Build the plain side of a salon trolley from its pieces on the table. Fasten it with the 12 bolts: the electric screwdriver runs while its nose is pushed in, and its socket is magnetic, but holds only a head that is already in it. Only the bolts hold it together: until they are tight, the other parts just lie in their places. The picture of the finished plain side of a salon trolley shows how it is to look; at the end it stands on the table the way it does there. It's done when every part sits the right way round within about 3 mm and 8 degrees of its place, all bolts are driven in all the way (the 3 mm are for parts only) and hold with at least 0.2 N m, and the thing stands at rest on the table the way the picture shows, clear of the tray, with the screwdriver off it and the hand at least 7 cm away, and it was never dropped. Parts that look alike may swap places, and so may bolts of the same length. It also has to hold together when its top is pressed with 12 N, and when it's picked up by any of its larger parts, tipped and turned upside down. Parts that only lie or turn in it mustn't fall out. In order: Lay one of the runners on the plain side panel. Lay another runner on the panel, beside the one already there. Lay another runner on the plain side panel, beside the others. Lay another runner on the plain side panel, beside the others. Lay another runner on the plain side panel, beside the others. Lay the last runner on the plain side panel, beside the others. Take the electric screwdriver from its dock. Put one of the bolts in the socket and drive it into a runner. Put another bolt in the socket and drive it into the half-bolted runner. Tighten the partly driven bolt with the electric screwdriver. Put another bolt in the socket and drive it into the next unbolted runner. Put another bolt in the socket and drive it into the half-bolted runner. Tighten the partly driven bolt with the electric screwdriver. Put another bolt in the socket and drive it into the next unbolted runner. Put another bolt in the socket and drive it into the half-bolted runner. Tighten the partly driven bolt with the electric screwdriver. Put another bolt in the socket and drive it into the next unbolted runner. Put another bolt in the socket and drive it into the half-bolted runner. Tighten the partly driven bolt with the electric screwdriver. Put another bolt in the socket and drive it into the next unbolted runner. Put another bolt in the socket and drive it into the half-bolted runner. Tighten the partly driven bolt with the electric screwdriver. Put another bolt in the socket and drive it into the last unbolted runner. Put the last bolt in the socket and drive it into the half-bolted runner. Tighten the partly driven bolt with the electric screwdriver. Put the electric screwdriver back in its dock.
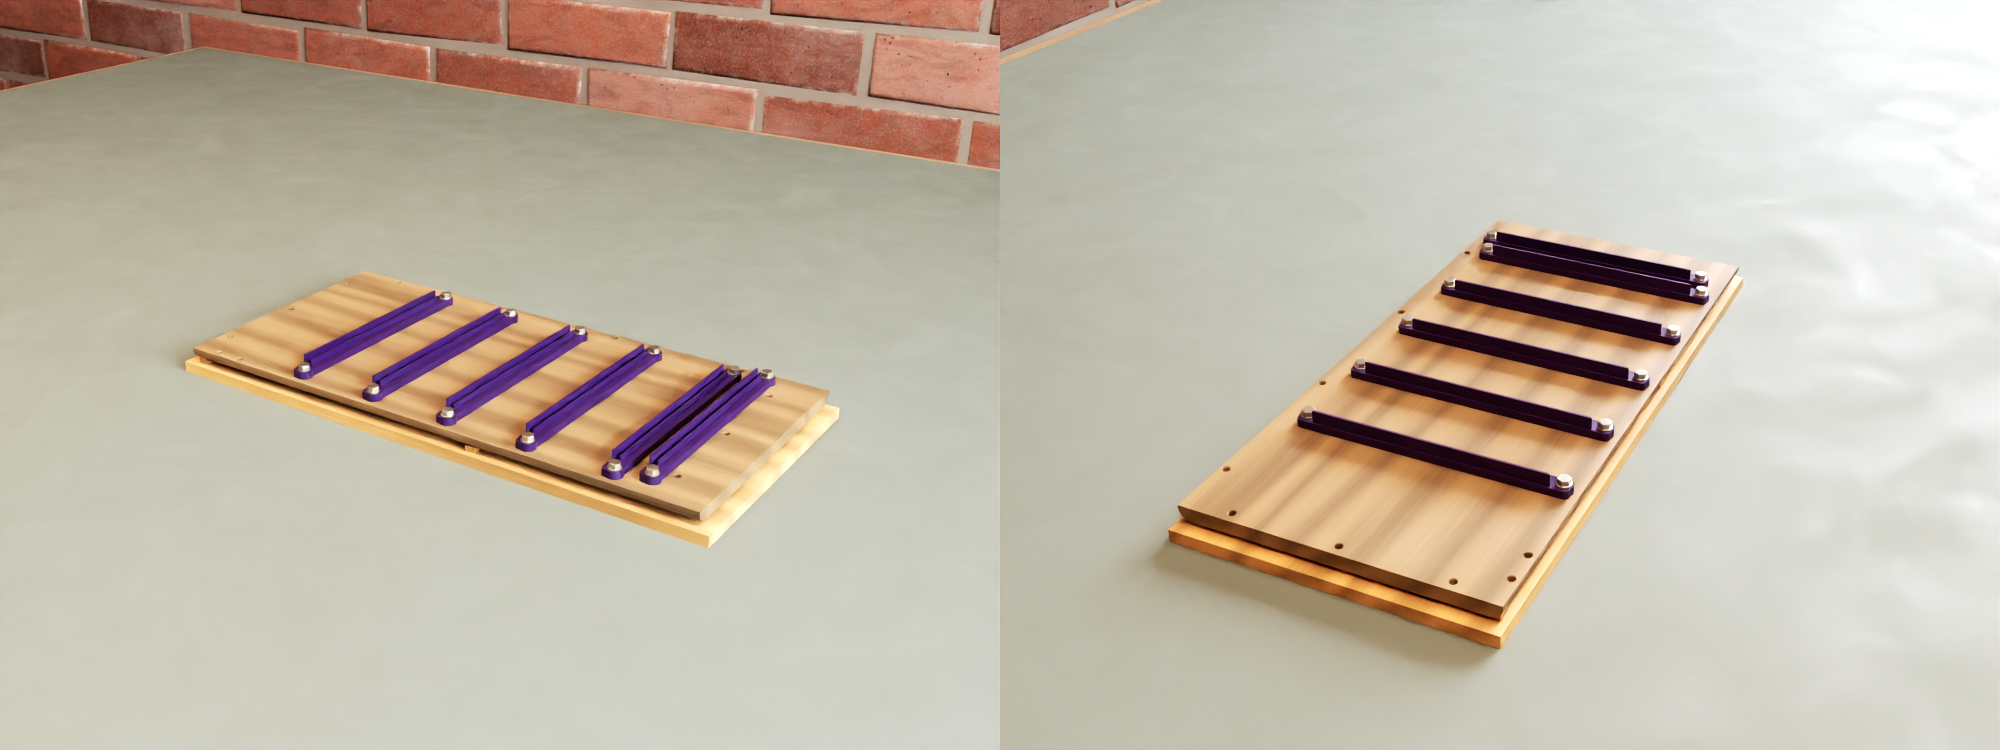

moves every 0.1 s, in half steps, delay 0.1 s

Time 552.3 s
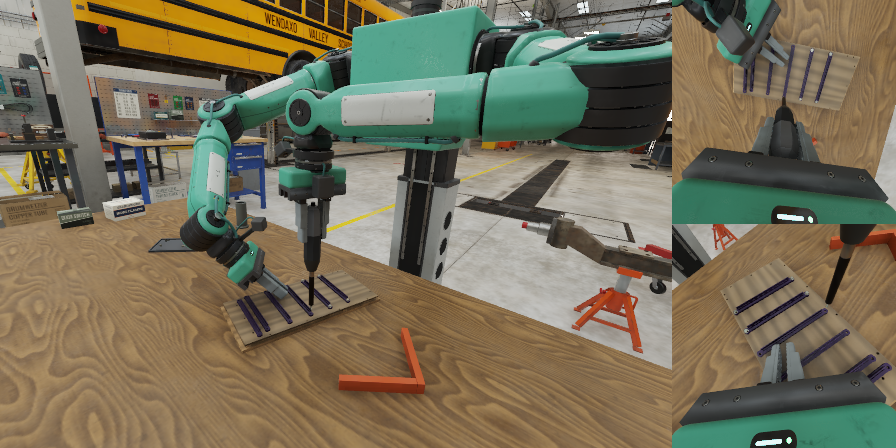C520 R474595396570571509513500401008e421507469 L490556380500600500584500555030e573493338

L501504502
L501504502
L501504502
L503504501
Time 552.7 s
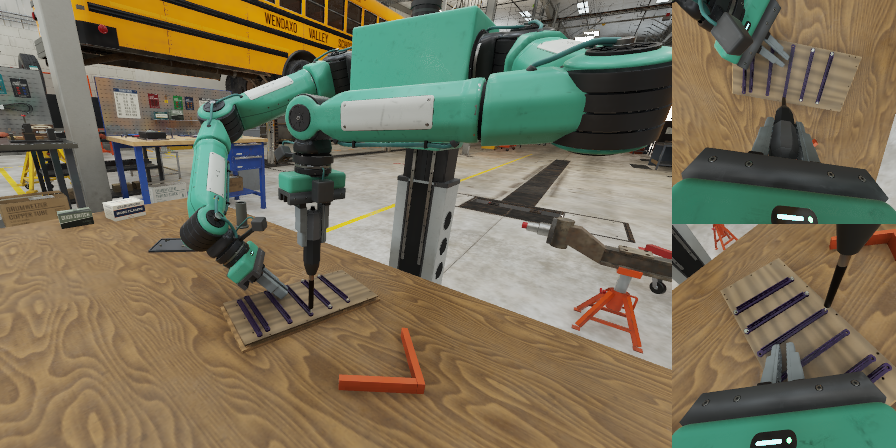C520 R474595396570571509513500401008e421507469 L490558380500600500584500555030e573494339

L503502501
L501502502
hold
L501500502
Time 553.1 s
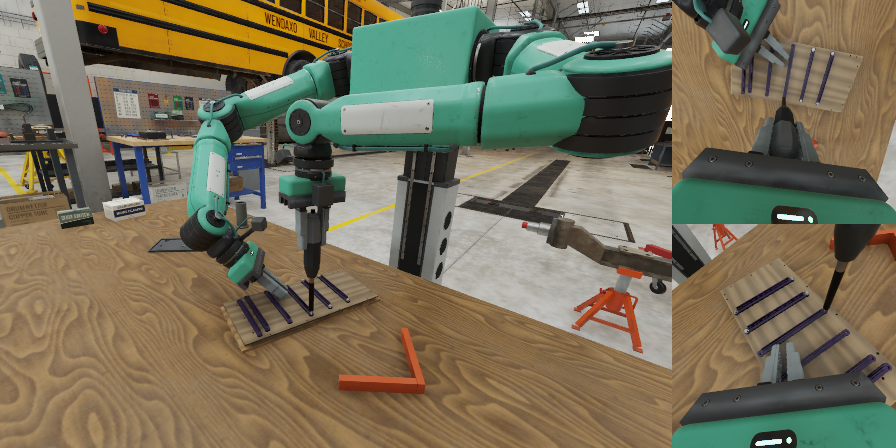C520 R474595396570571509513500401008e421507469 L490559380500600500584500555030e573495339

L501500502
L502500504
L502500504
hold
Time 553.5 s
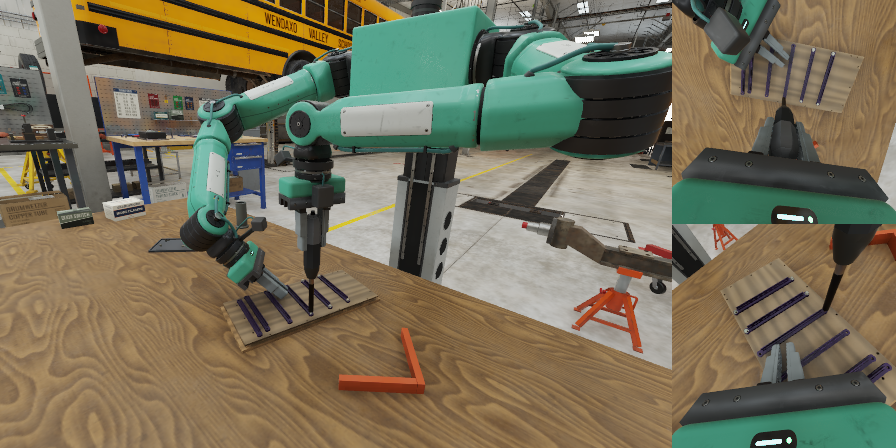C520 R474595396570571509513500401008e421507469 L490559380500600500584500555030e573495339

L503500501
R501498502 L501496502
hold
hold
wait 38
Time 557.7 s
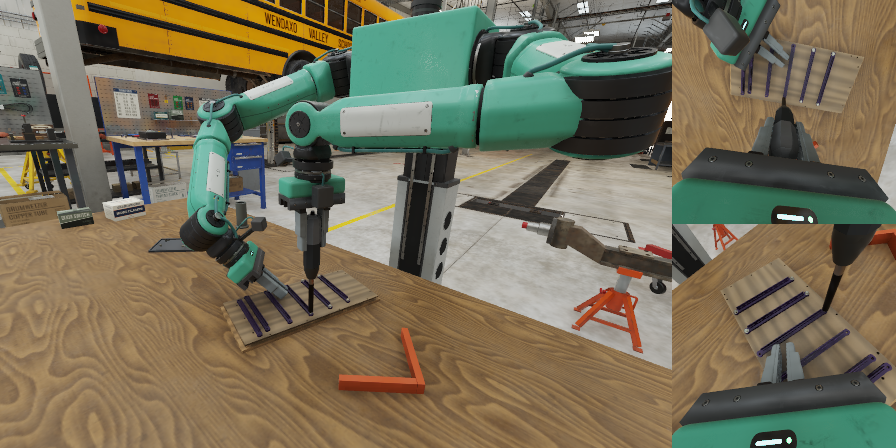C520 R474595396570571510513500401008e421507469 L490560380500600500584500555030e573495339

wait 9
R501502502 L503500501
R501506502 L501506502
L501510502
L501512502
L500510500
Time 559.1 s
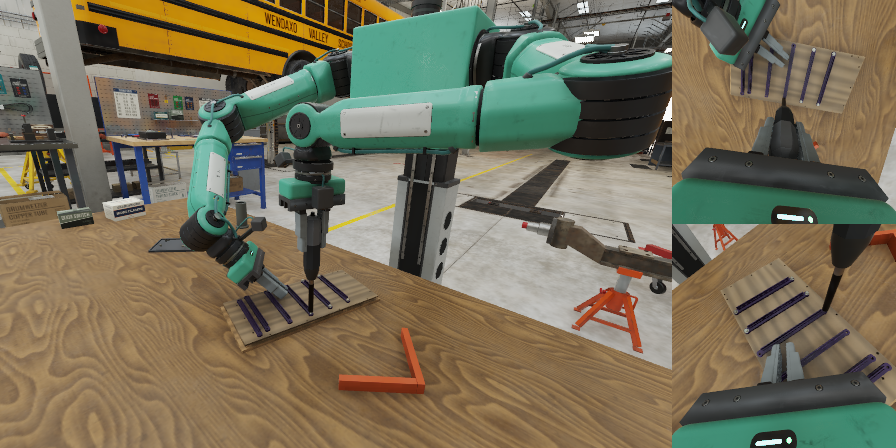C520 R474595396570570509513500401008e422507469 L490560380500600500584500555030e572496339

L502508499
L503508501
hold
hold
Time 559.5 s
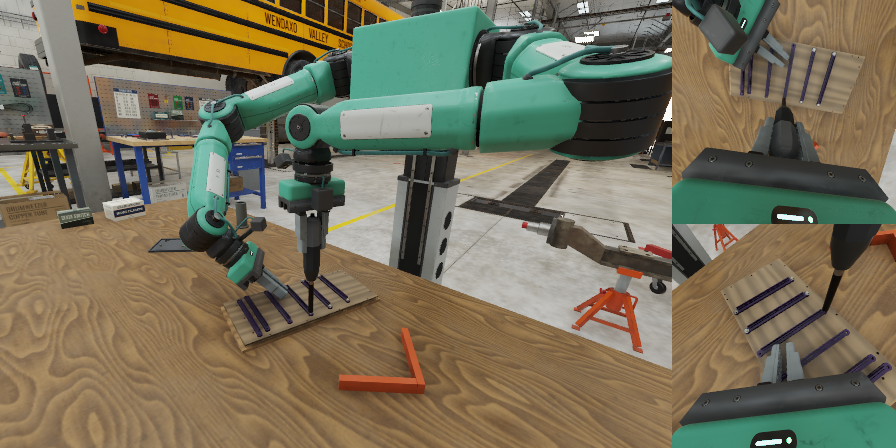C520 R474595396570570509513500401008e422507469 L490561380500600500584500555030e572496339

hold
L503508501
hold
L503508501
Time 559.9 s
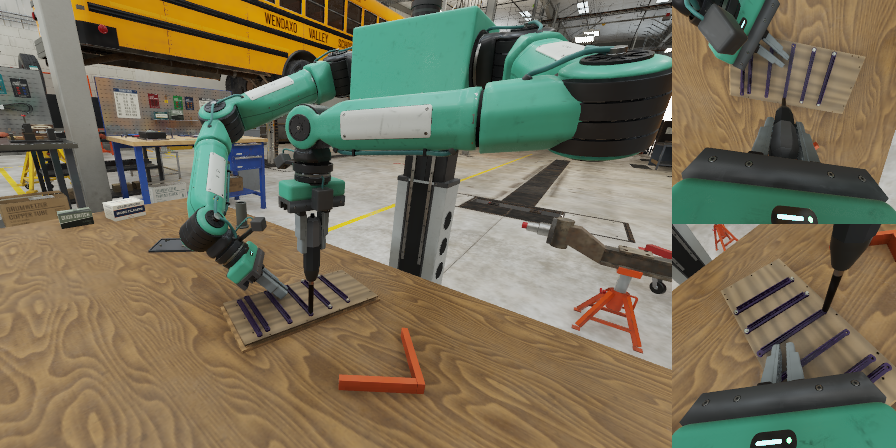C520 R474595396570570510513500401008e422507469 L490561380500600500584500555030e572496339

hold
hold
hold
hold
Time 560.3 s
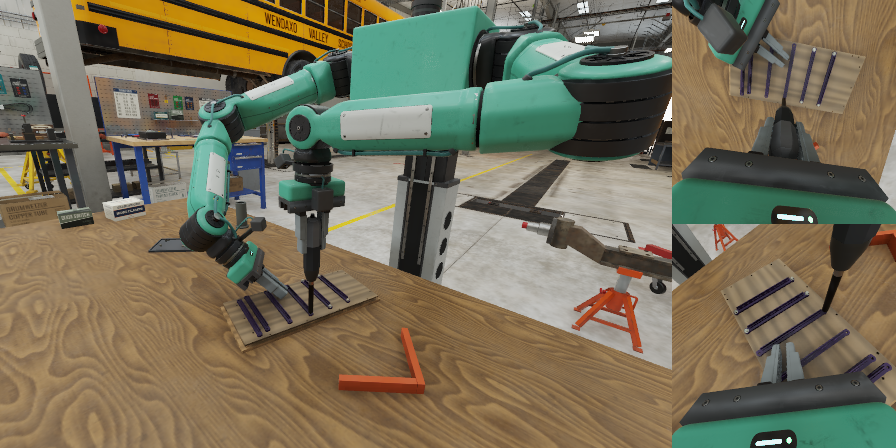C520 R474595396570570510513500401008e422507469 L490561380500600500584500555030e572496339

hold
hold
hold
L503508501
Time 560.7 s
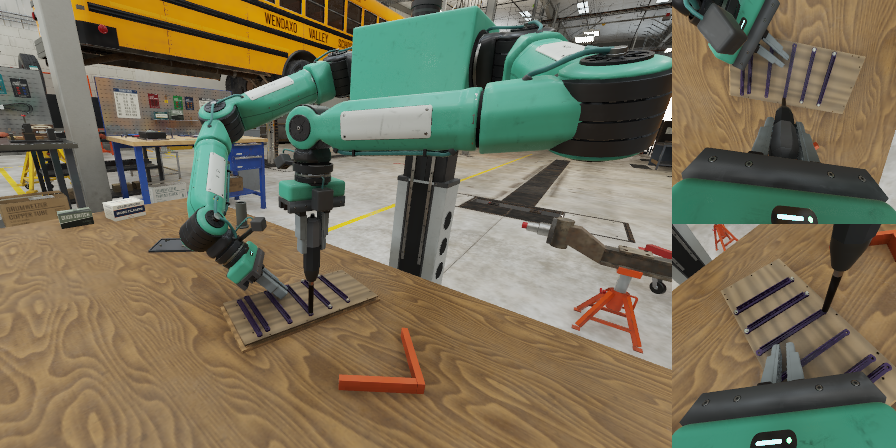C520 R474595396570570510513500401008e422507469 L490561380500600500584500555030e572496339

hold
hold
hold
hold
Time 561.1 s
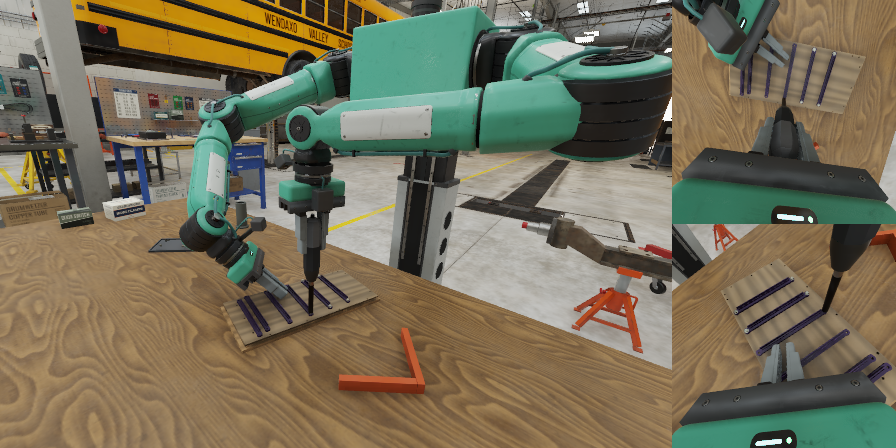C520 R474595396570570510513500401008e422507469 L490561380500600500584500555030e573496339

hold
hold
L502506499
L502500499
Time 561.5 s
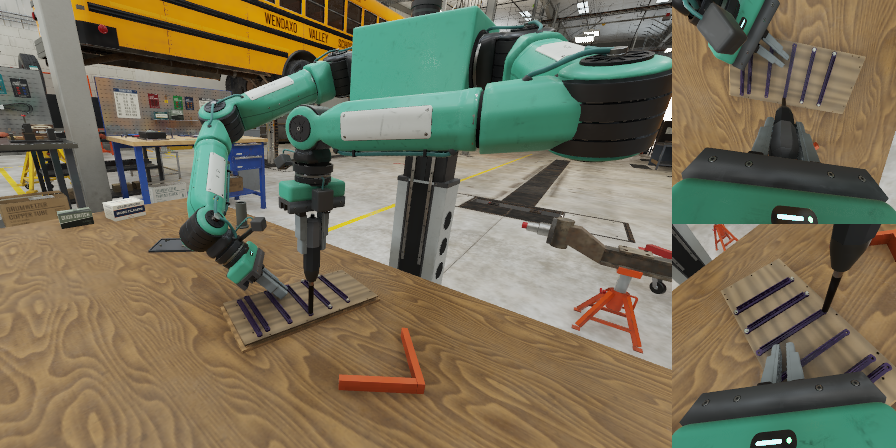C520 R474595396570570510513500401008e422507469 L490561380500600500584500555030e573496339

L503494501
L503496501
hold
hold
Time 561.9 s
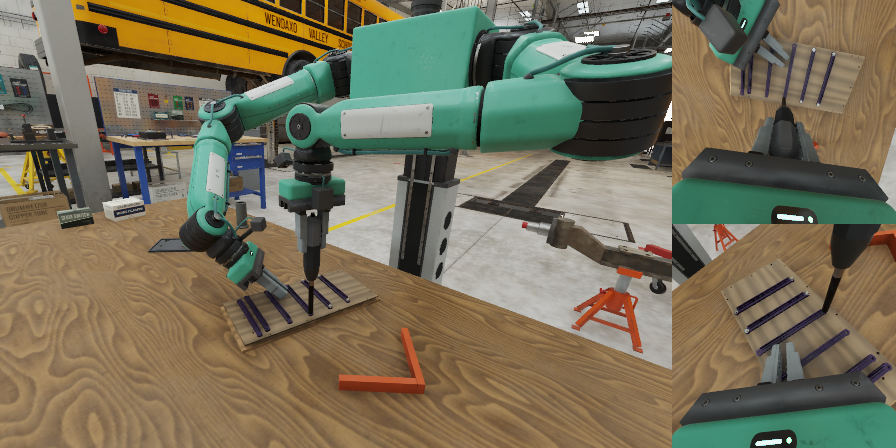C520 R474595396571570510513500401008e422507469 L490560380500600500584500555030e573496339

hold
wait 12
L503496501
L501486502
L501472502
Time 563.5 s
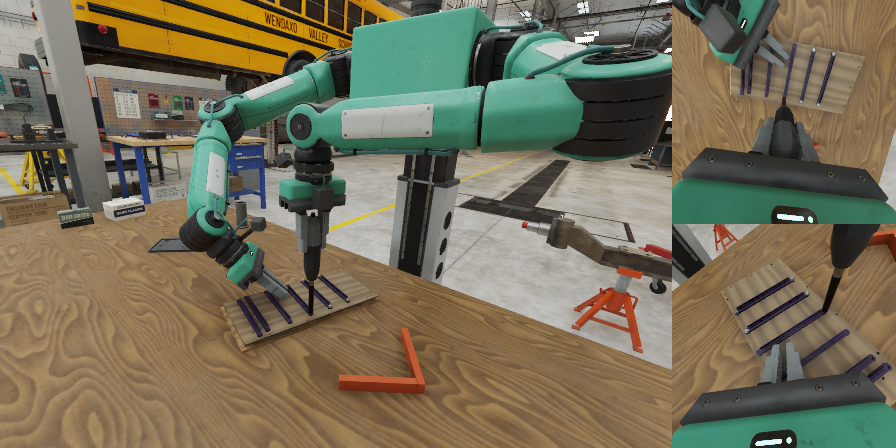C520 R474595396571570510513500401008e422507469 L490560380500600500584500555030e573495339

L501454502
L500446500
L500454500
R500504500 L501468502
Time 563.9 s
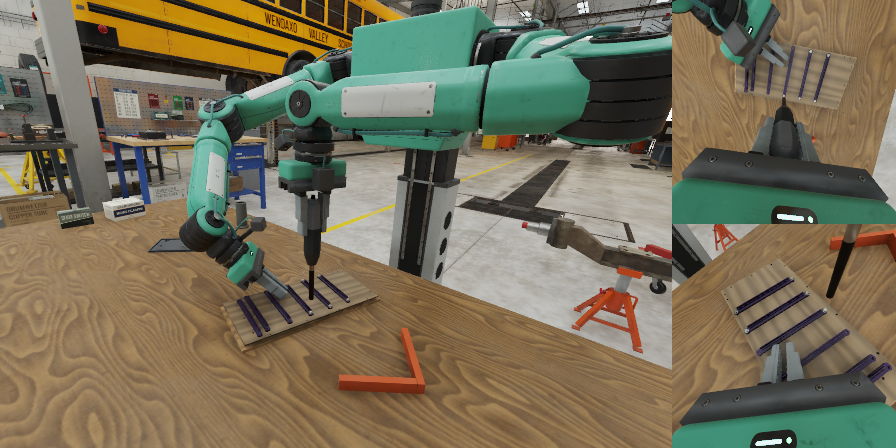C520 R474595396571570510513500401008e422507469 L490551380500600500584500555030e573492338

R493488499 L501482502
R484466499
R475436499
R468414502501504502500
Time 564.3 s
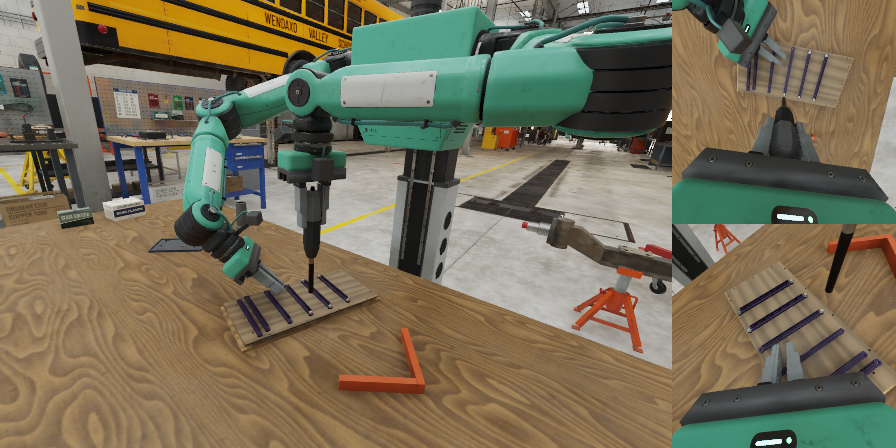C520 R470588396570571509513500401008e419502471 L489548380500600500584500555030e572490337

R469406515505508502500 L504496503
R476408529511512504500e466436536
R483410539513518505500
R488412544513520505500
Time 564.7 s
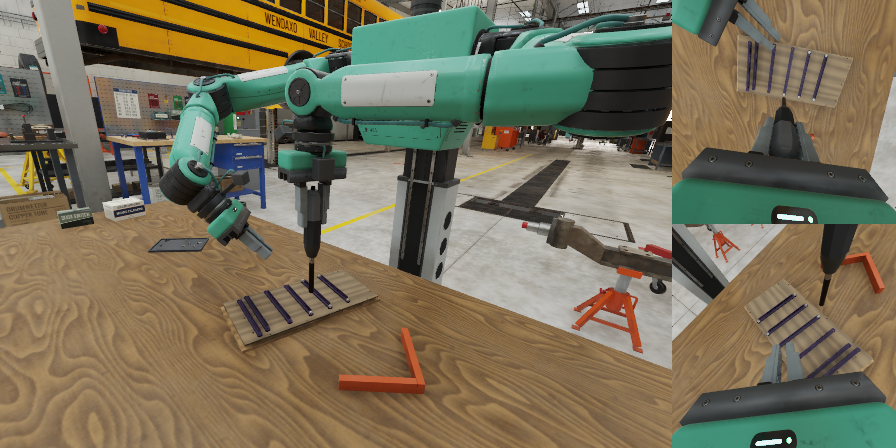C520 R465568401569572507503507400008e411488480 L490548380500600500584500555030e572490337

R489414547513520505500
R490412549515520504500e476438556
R492414548515522504500
R495416545515522504500
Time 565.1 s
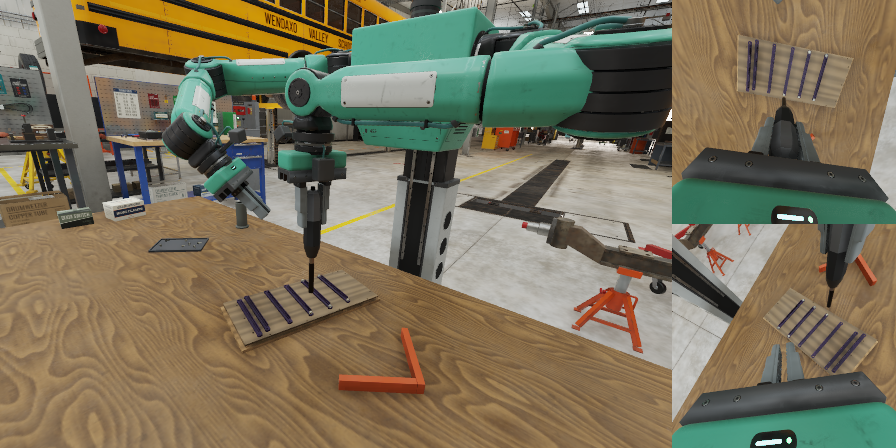C520 R462551410567574505489516402008e406478490 L490548380500600500584500555030e572490337

R495414545515520504500
R493414546515520504500e494448556
R491414546514522502500
R490414549512522503500
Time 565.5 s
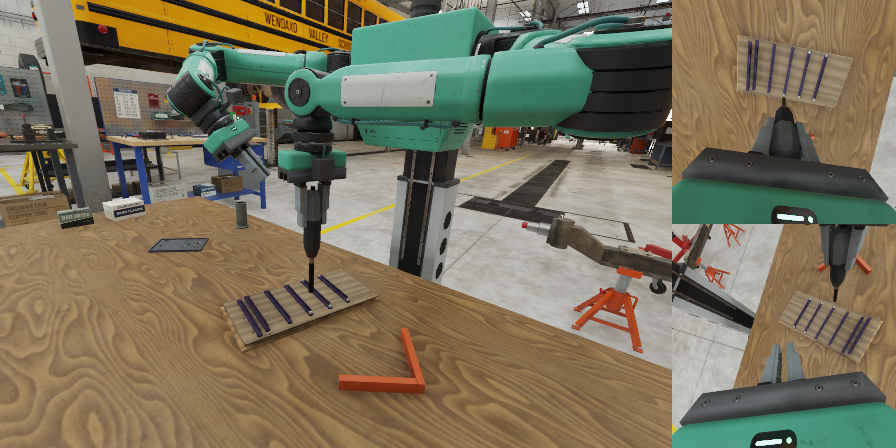C520 R460530421565576501470527409008e403463508 L490548380500600500584500555030e572490337

R490414549515524504500e504456564
R490410549517526503500
R488414548520530504500
R482420551521536503500
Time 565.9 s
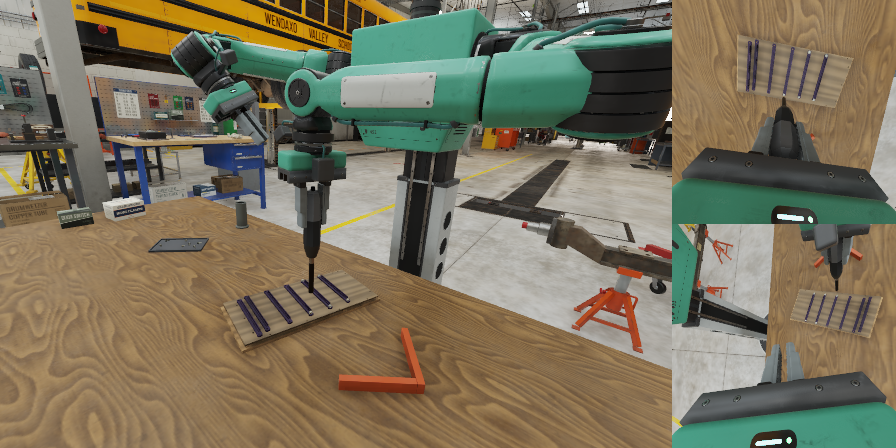C520 R457511432563578497451537421008e405455524 L490548380500600500584500555030e572490337

R476426556526542503500e516474575
R469428561529548506500
R466432563533556504500
R464438564535564503500
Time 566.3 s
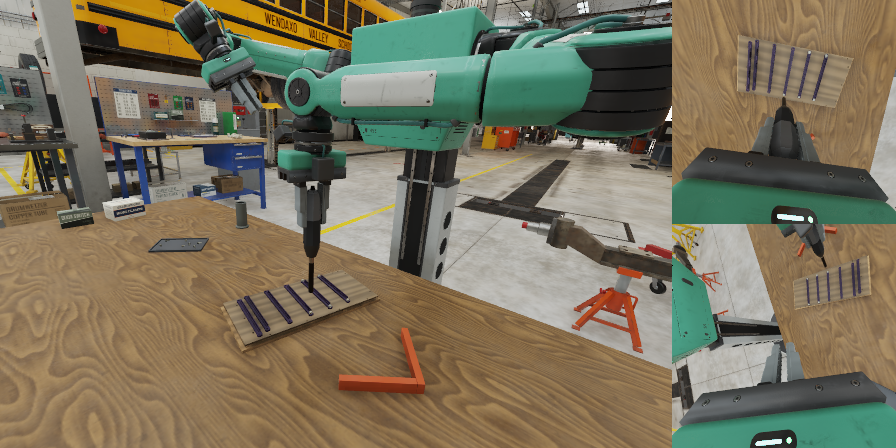C520 R450496445558581491426549454008e410451543 L490548380500600500584500555030e572490337

R458450560537570504500
R455468555539574503500
R454490548541578502500e522514550
R452512543542578504500
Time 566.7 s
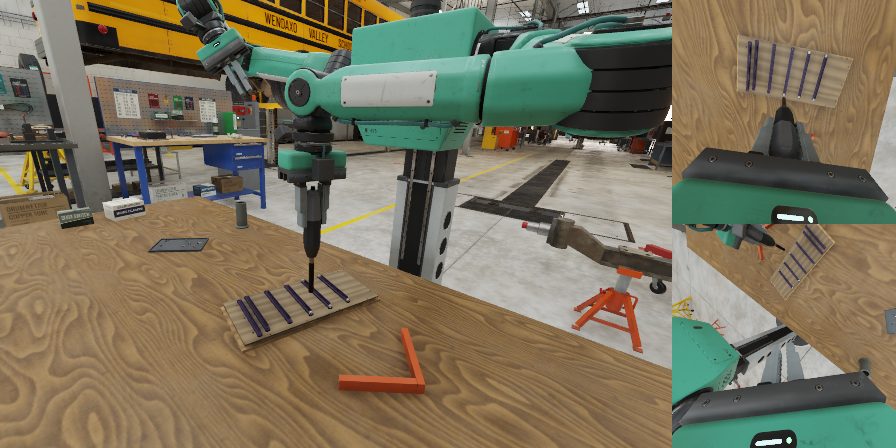C520 R441488456551585485415552507008e414454555 L490548380500600500584500555030e572490337

R450536535540580505500
R449554529536580505500
R449568522533578504500
R449576518531578505500
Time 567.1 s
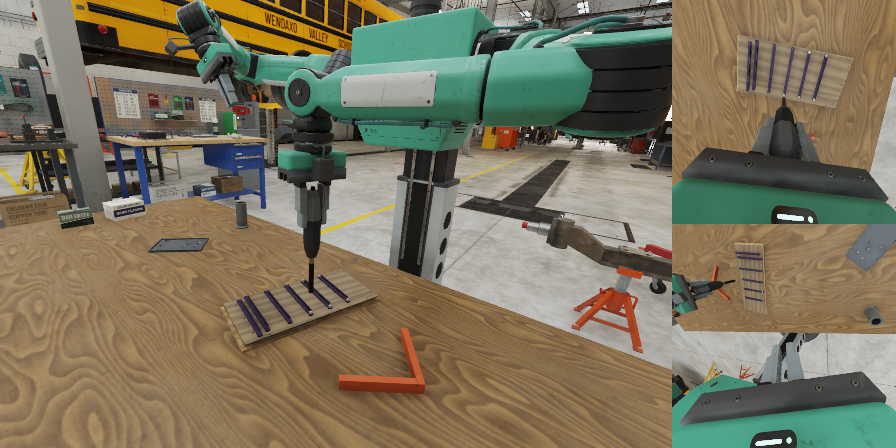C520 R430498464539590483438540568008e419460564 L490548380500600500584500555030e572490337

R454582511528572507500
R460586504525564506500
R464588499522558505500
R468590498519552507500
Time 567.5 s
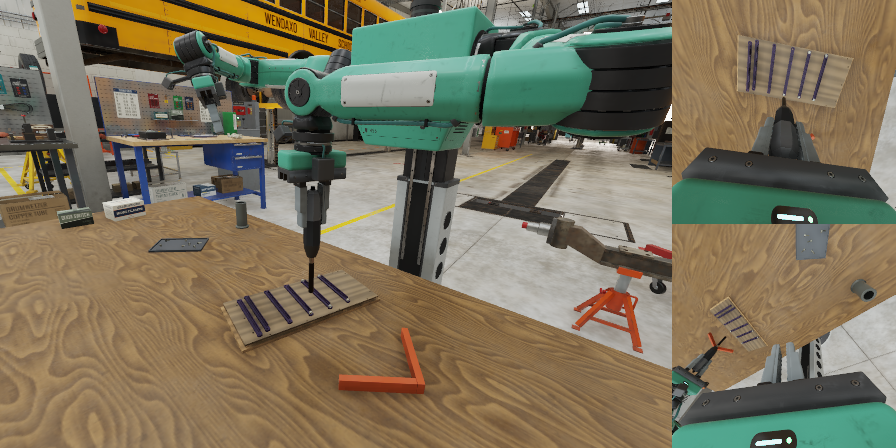C520 R419517466528595485482520596008e420464566 L490548380500600500584500555030e572490337

R471590496517546507500
R473592495515542508500
R471592494513542509500
R471592494512542507500
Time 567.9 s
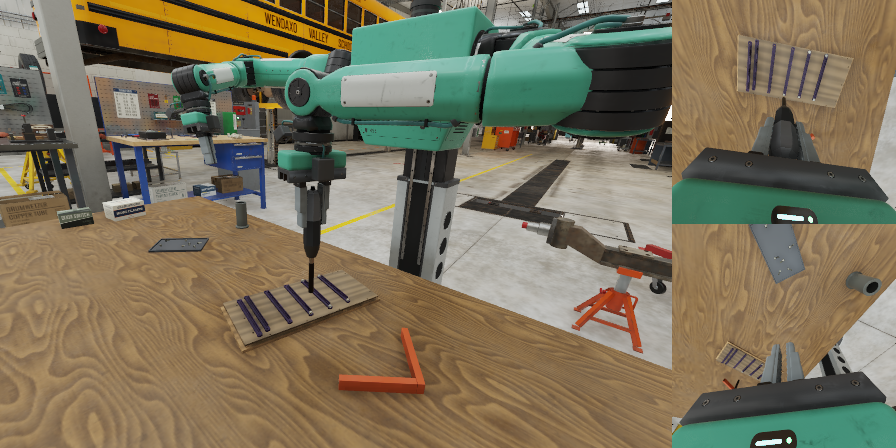C520 R411541464518598490520506598008e415464560 L490548380500600500584500555030e572490337

R471592494512542507500e477514456
R472592493511542508500
R472592493510542511500
R472590493510542511500
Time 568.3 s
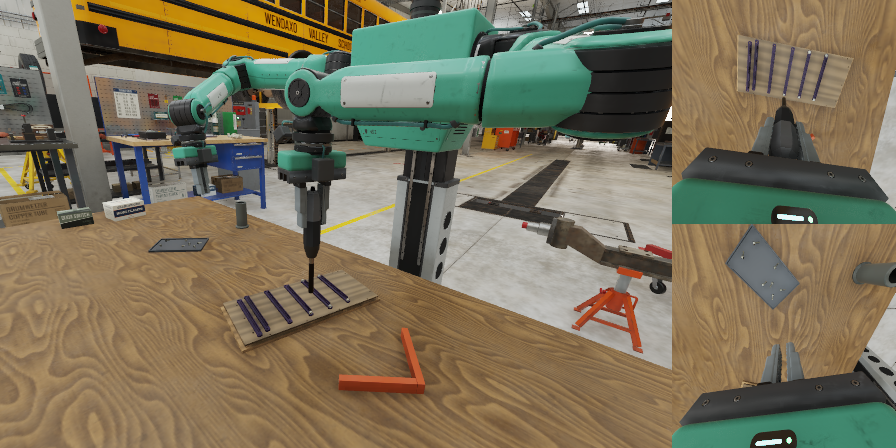C520 R405559463511599494547500588008e412466552 L489548380500600500584500555030e572490337

R473592491509542509500
R474594488507542510500e482538440
R480590490504534509500
R485584496503522507500
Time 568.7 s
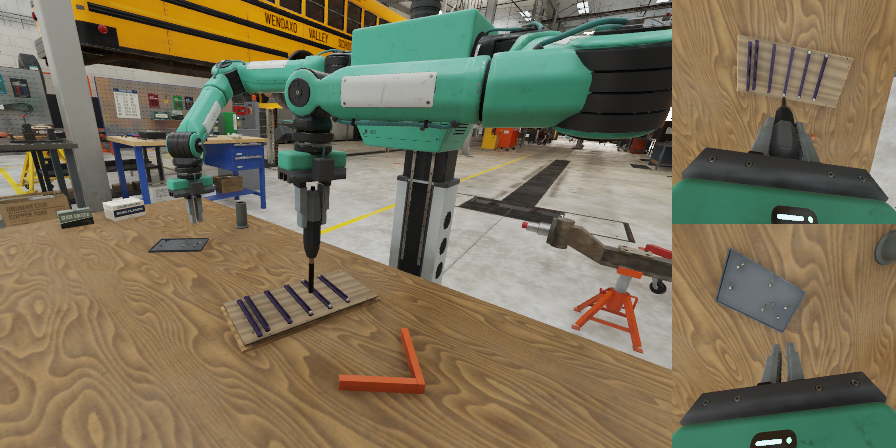C520 R398583461503600499574499567008e407474537 L489548380500600500584500555030e572491337

R493562499500510504500
R501540502499502503500
R503518501
hold
